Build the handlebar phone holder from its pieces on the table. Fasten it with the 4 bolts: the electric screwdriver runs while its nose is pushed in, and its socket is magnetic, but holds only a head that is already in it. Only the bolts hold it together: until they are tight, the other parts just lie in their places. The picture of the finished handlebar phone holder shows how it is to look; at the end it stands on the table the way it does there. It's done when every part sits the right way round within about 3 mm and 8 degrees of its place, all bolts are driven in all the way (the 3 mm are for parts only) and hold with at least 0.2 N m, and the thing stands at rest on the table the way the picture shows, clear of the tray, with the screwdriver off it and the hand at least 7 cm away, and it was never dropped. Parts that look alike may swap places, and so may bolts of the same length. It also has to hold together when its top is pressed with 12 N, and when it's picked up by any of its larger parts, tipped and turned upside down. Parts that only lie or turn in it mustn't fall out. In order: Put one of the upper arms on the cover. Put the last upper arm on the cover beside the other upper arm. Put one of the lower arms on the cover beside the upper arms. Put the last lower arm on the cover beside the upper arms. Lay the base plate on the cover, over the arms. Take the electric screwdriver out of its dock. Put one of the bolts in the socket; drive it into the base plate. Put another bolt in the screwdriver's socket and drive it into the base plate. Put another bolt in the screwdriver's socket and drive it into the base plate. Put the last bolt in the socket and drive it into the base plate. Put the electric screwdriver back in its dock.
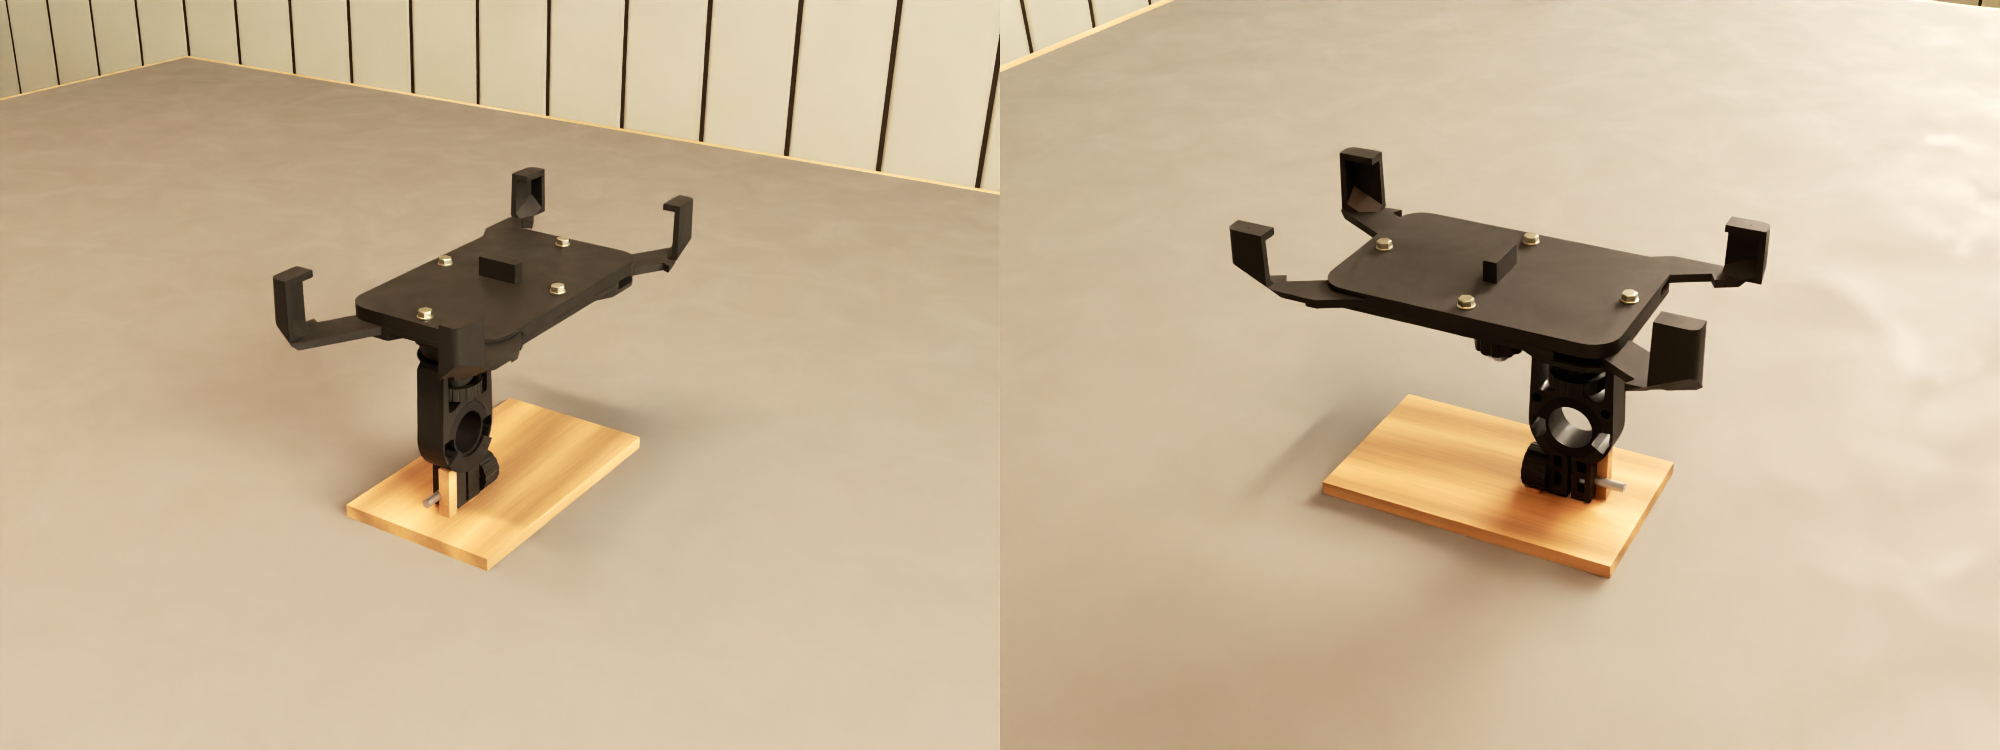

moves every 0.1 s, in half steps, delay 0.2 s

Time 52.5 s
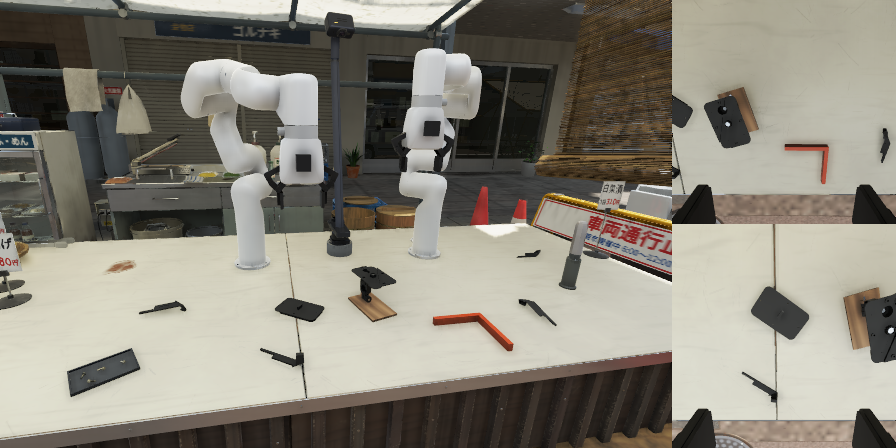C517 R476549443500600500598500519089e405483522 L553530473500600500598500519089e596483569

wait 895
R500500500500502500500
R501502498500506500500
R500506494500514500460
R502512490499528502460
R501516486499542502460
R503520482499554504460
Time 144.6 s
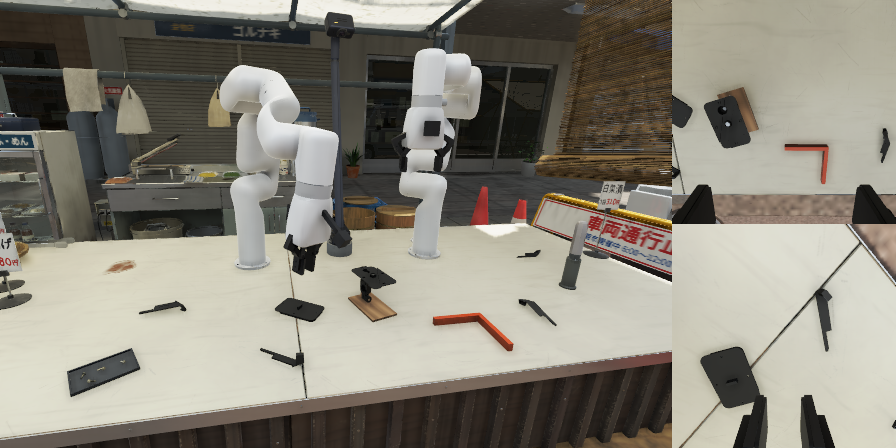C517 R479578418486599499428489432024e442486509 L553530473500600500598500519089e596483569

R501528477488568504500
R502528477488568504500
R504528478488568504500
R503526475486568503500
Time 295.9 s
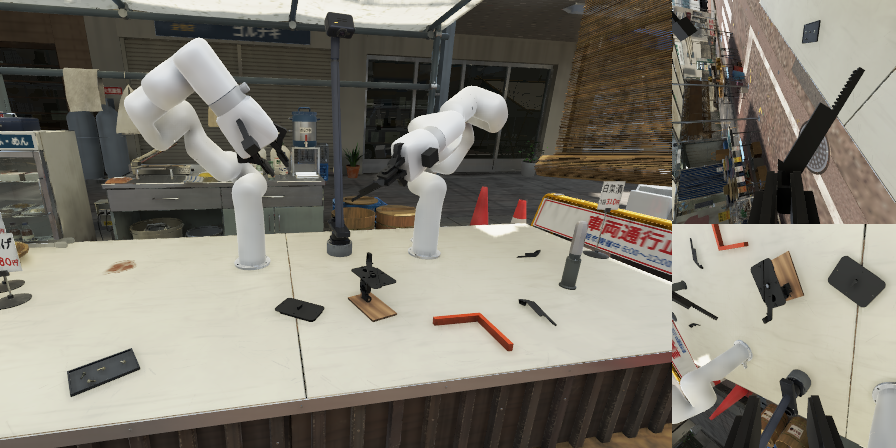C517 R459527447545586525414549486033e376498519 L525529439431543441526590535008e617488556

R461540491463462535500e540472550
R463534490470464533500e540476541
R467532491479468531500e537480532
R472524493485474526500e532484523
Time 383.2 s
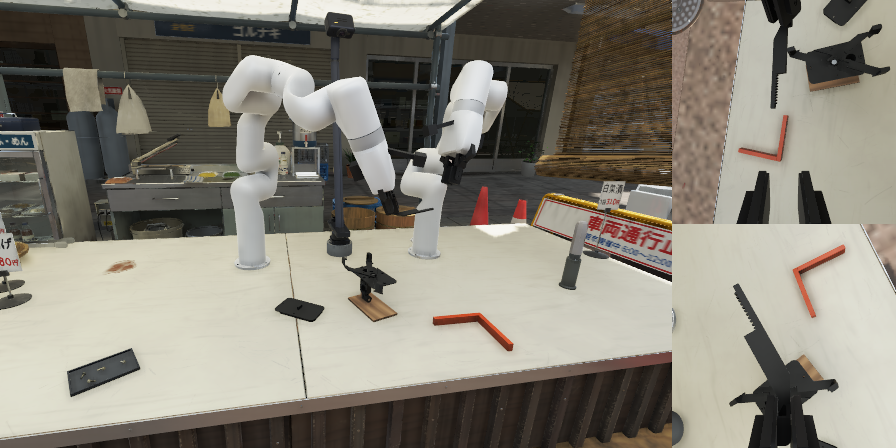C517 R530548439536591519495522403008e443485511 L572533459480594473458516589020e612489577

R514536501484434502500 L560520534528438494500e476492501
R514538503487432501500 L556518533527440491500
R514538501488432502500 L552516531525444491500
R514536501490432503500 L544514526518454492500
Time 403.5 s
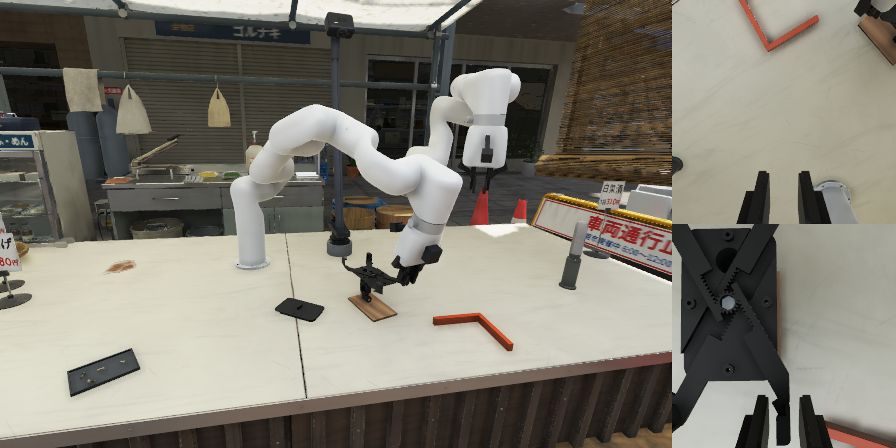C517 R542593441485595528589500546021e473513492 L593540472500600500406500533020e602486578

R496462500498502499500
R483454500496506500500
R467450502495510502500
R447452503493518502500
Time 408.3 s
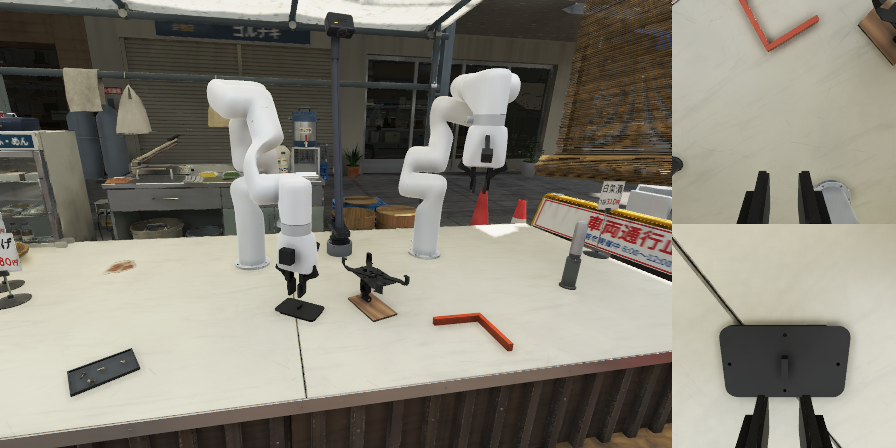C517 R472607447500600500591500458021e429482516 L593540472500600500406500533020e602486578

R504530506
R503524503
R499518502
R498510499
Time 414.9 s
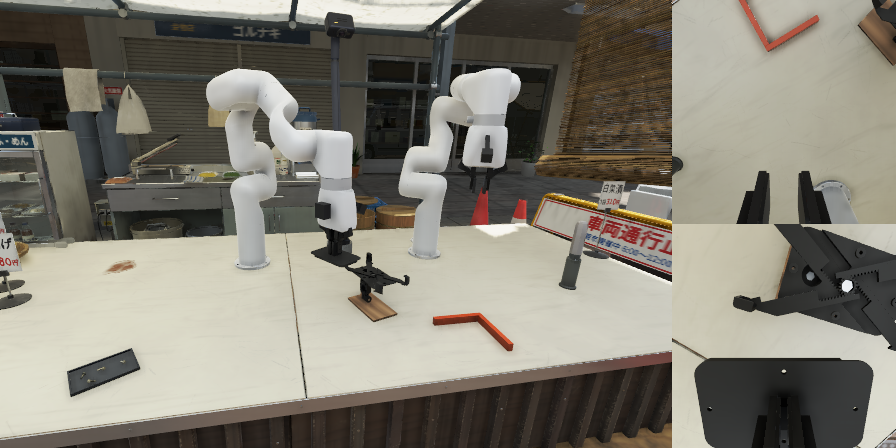C517 R501578451500600500566500425005e429482519 L593540472500600500406500533020e602486578

R551518503499522497500
R534520501499514497500
R521520502499508497500
R508522501500504500500
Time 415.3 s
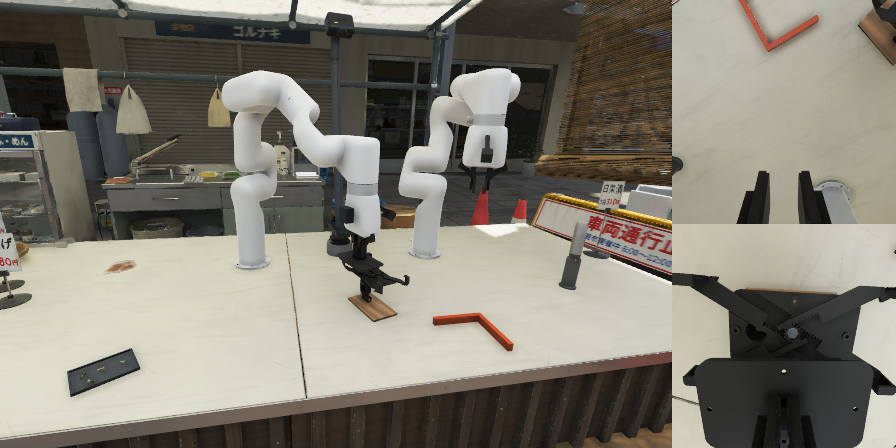C517 R514582451500600500549500413005e439483515 L593540472500600500406500533020e602486578

R500518500
R498512499
R498506499
R500504500
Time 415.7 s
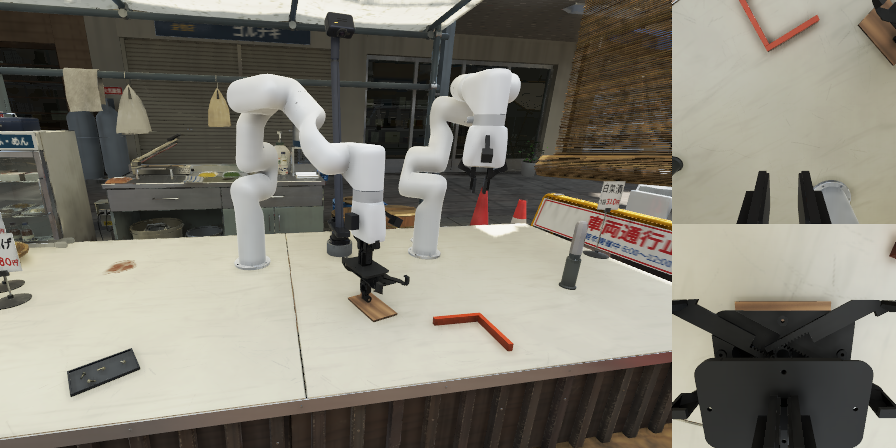C517 R516586451500600500547500412005e441484514 L593540472500600500406500533020e602486578

hold
hold
hold
hold
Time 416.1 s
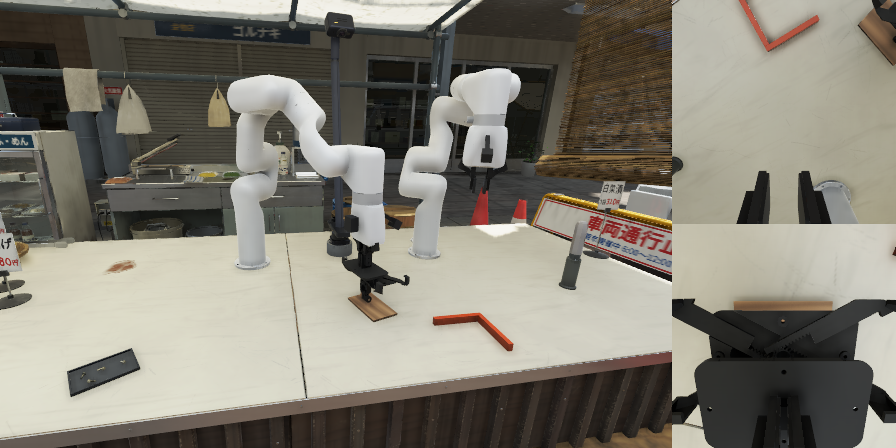C517 R516587451501600500547500412005e441484514 L593540472500600500406500533020e602486578

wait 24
R504502501
R509504506
R517506511
R523508513
R523512513
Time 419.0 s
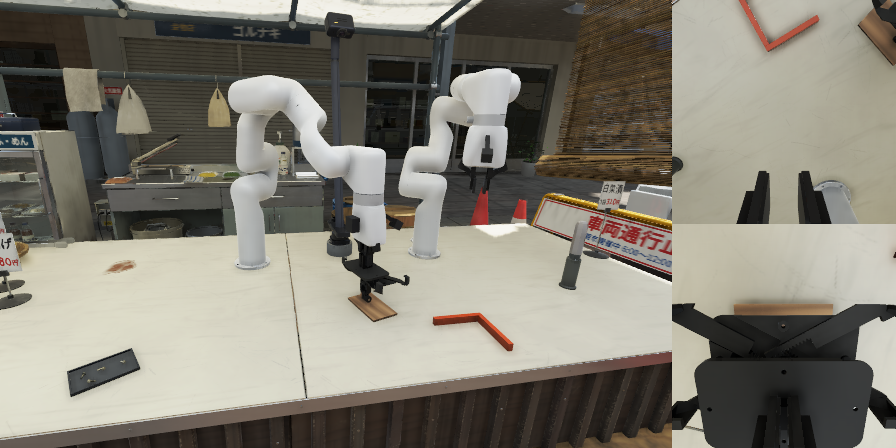C517 R518588452501600500547500412005e442484514 L593540472500600500406500533020e602486578

R519514512
R512512507
R507510505
R502510501
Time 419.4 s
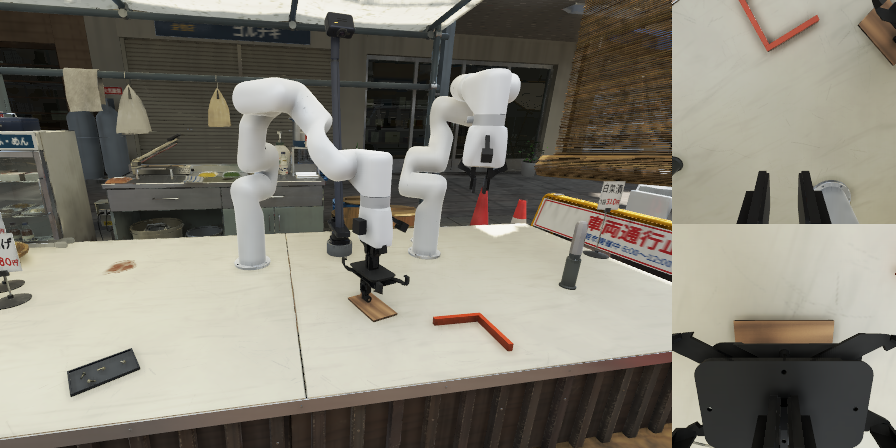C517 R522590455501600500547499412005e445485514 L593540472500600500406500533020e602486578

R502506501
R500504500
R498502499
R498504499
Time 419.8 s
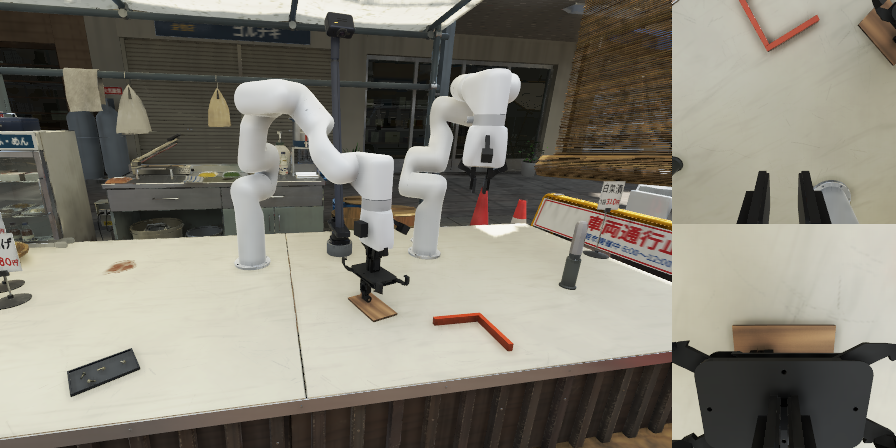C517 R522592455501600500547500412005e445486513 L593540472500600500406500533020e602486578

hold
R500502500
hold
hold
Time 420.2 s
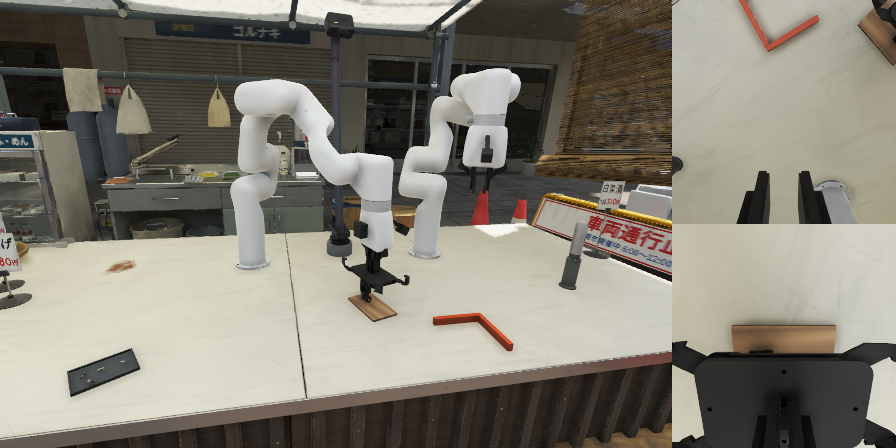C517 R522592455501600500547499412005e446486513 L593540472500600500406500533020e602486578

R501502503
hold
hold
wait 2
R501500498
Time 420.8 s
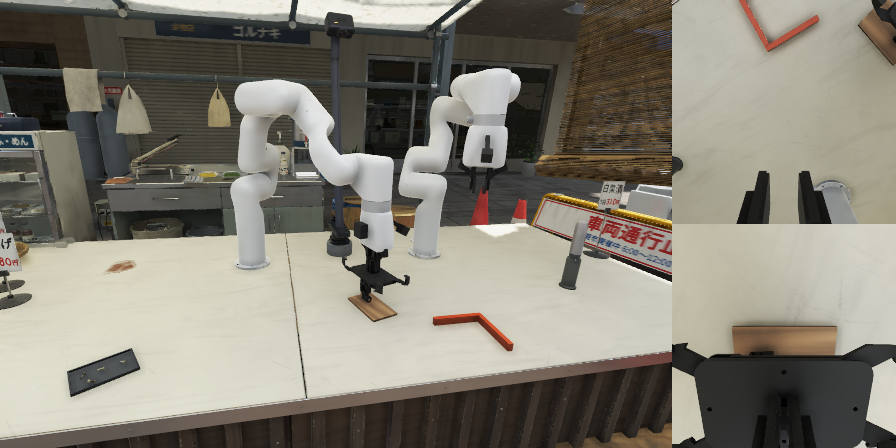C517 R522592455500600500547500412005e446486513 L593540472500600500406500533020e602486578

hold
R499502497
hold
R498504499
R499502502
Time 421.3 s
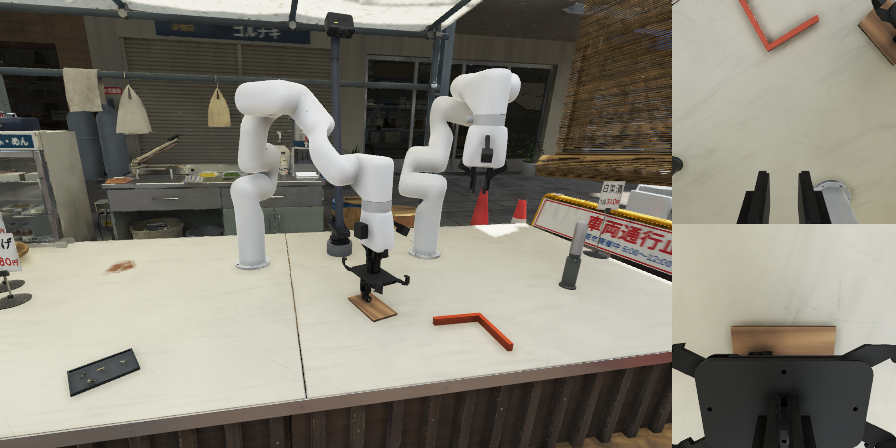C517 R522593455501600500547500412005e446486513 L593540472500600500406500533020e602486578

hold
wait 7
R501502498
hold
R501502496
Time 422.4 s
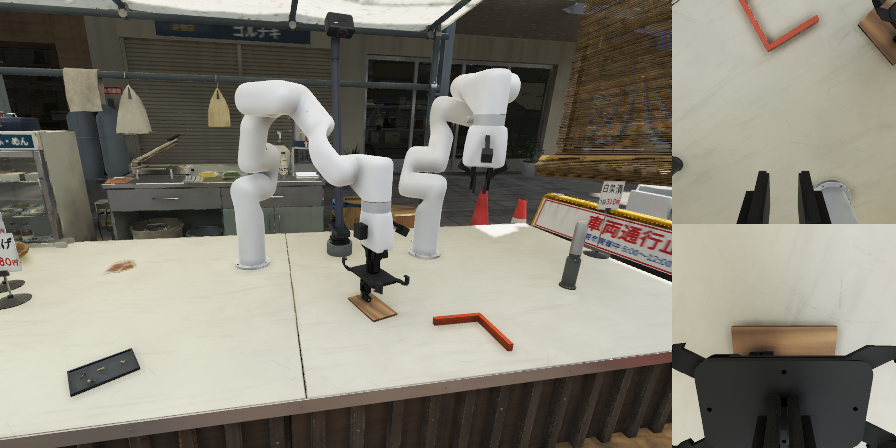C517 R522593455501600500547500412005e446486513 L593540472500600500406500533020e602486578

hold
hold
R501502498500500500514
R501502498500500500512
hold
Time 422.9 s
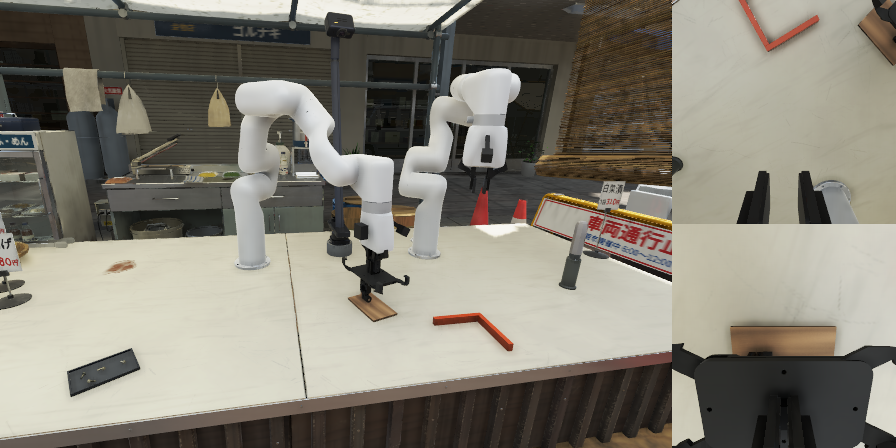C517 R523593455501600500547500412005e446486513 L593540472500600500406500533020e602486578

hold
hold
hold
hold
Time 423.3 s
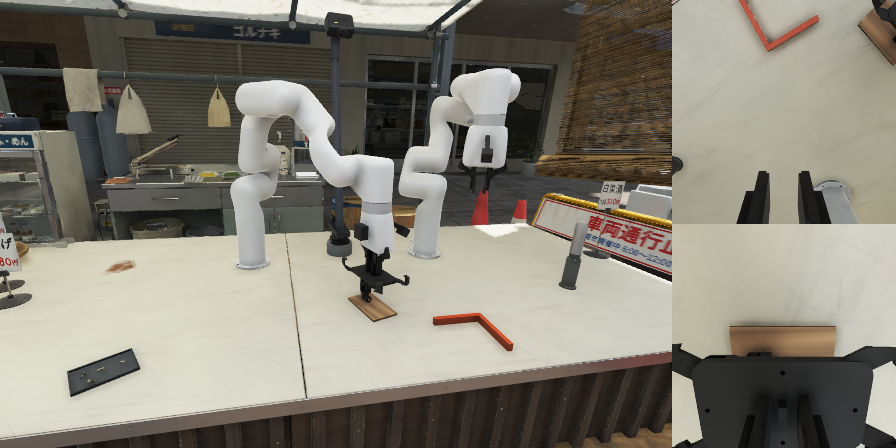C517 R523593455501600500547500412018e446486513 L593540472500600500406500533020e602486578

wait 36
R500498500 L502500501
R500492500 L510500502
R501484498 L522502504500498500530
R499474497 L540506507500494500500
R493466495500504500491 L554508511500492500500
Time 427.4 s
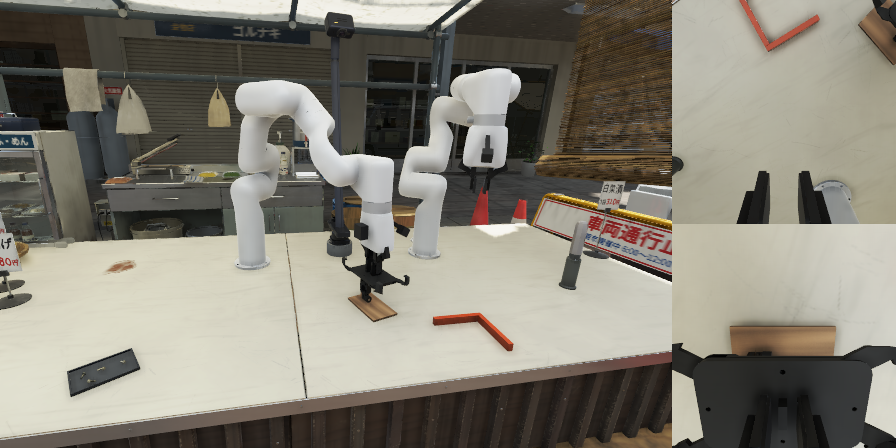C517 R523592455501600500547500412018e446486513 L594540472500600500406500533020e603486578

R482462491500510500500 L572512513500490500500
R467464485500516500500 L587514515500488500500e506506511
R450472480500524500500 L592514517500488500500
R437480475500530500500 L594512518500488500500
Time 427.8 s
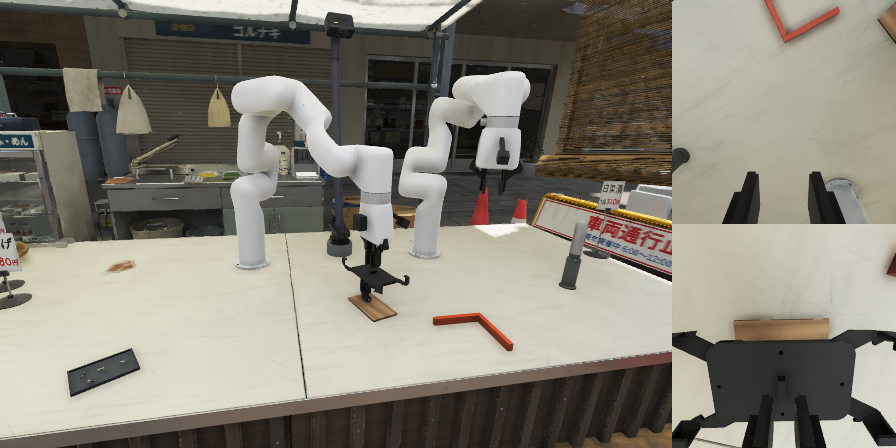C517 R520585453501600500543499410008e441484515 L607543475500600500404500527044e603487581

R423492467502536501500 L594512518501486498500
R414498462502540501500 L596514518501486498500
R411498463500542500500 L595514516500488500500
R411500463500544500500 L599514517500486500500e503496488
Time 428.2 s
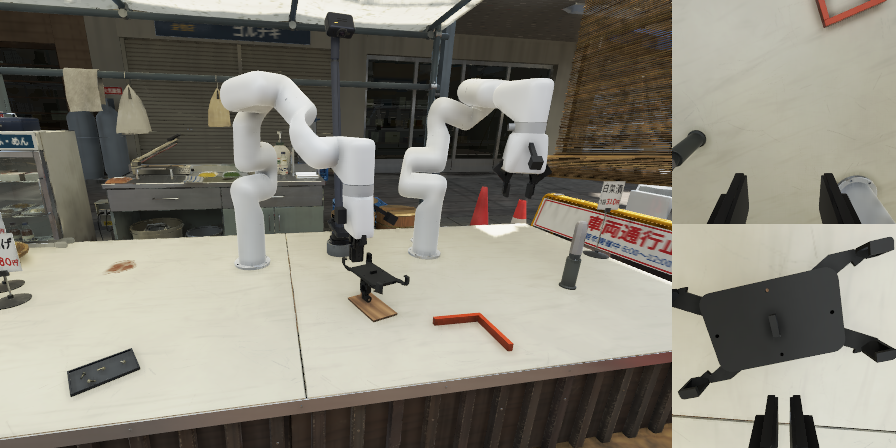C517 R506582447501600500521500402008e433482517 L627545478500600500401500517050e602487581

R412502461500544500500 L595514516500486500500
R412504461502544501500 L596514518501486498500
R411504458500546500500 L596514518501488498500
R409506458499548502500 L598512519498488499500
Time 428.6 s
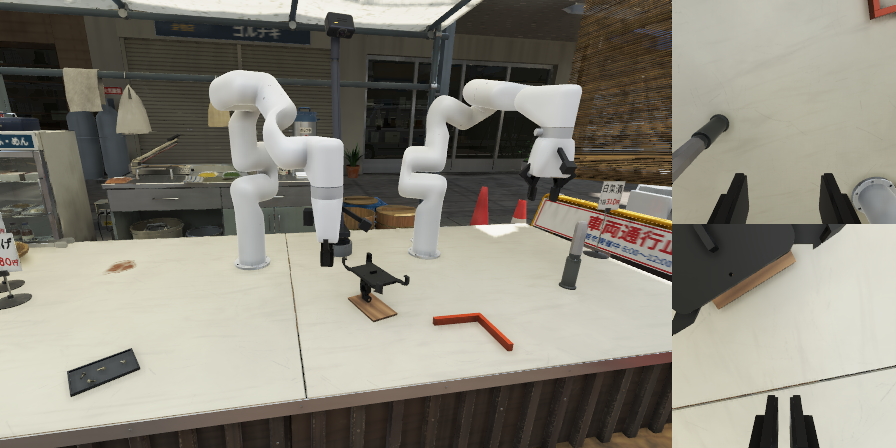C517 R487582439501600500489500401008e426481518 L648548482499600500400499508050e602486577

R412508457499548502500 L596512518498486499500e502492458
R413512459502550501500 L595514516499486497500
R411514463502550501500 L587518515501488498500
R408512466500550500500 L576522515500490500500e489492429
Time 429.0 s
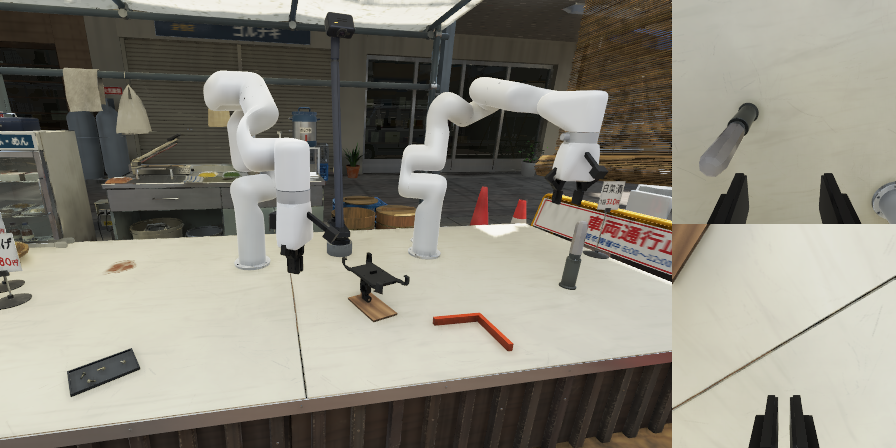C517 R468583430501600500455500410008e424481518 L668551486499600500400499498050e602484568

R407510470499550502500 L560522511498492499500e500498451
R407512474499550502500 L544522509499494497500
R404512475500548500500 L525526503
R404512477500546500500 L510524497
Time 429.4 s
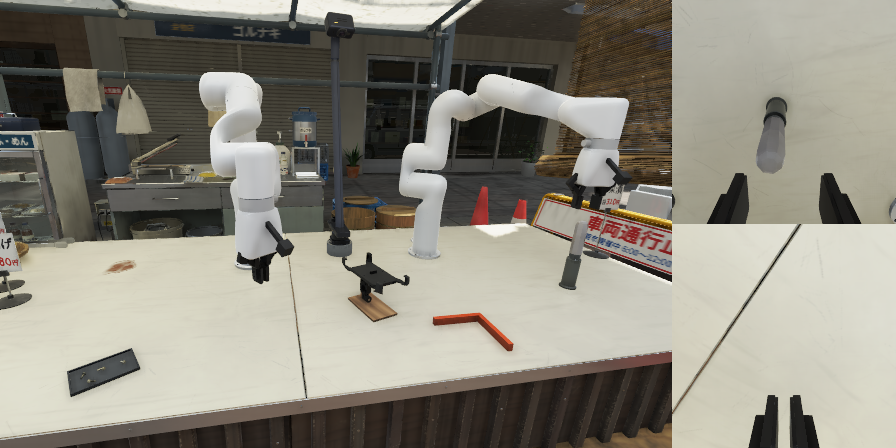C517 R449586423500600500426500433008e423481517 L683555489499600500400499491050e602483557

R407512474500546500500 L501518498
R408512470499544502500 L499510497
R410514467499542502500
R413516464500538500500 L500502500
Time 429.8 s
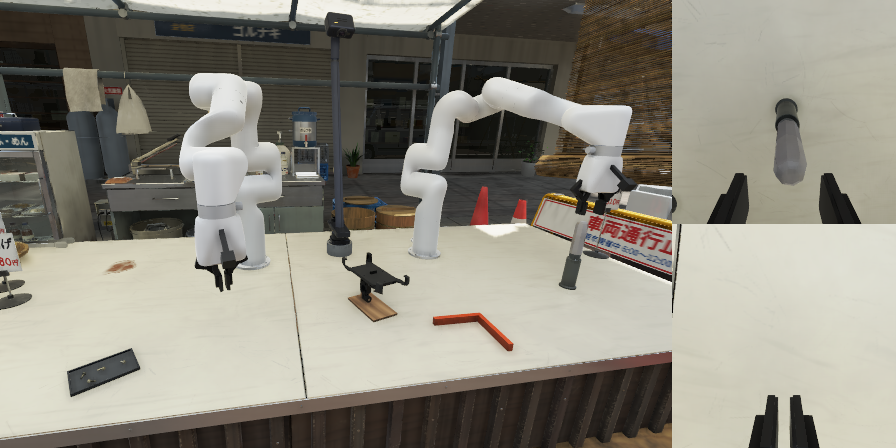C517 R429588418500600500408501462008e423482513 L685559489500600500400500490050e604483558

R413518459500538500500e529514447
R415518458498536499500
R420518458497534501500
R411518458499536502500
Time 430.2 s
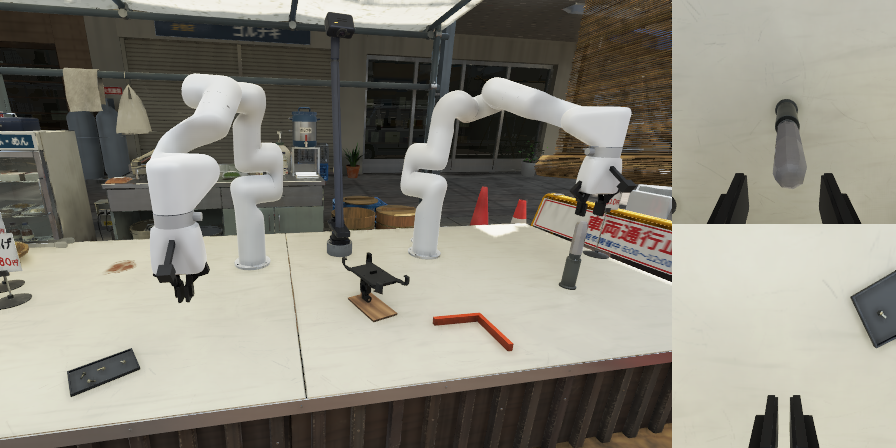C517 R410592410500600501401500490008e428485502 L685560489500600500400500490050e604483558

R419518460500534500500
R420518462500532500500
R434514470500526500500
R448510473497520501500
